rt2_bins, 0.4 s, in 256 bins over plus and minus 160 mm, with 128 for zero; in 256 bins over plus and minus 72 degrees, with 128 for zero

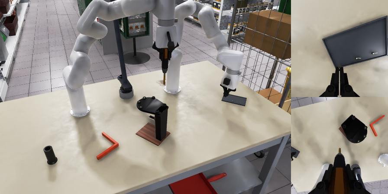R 357 122 422, 0 0 -100, -19 -98 0, 30. L 324 590 60, 0 -8 -100, 92 39 -3, 2. Camera 1282 -328 856, -78 29 -55, 36 93 -3

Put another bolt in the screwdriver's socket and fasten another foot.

0 128 128 128 128 128 128 197 134 64 151 105 147 179 255
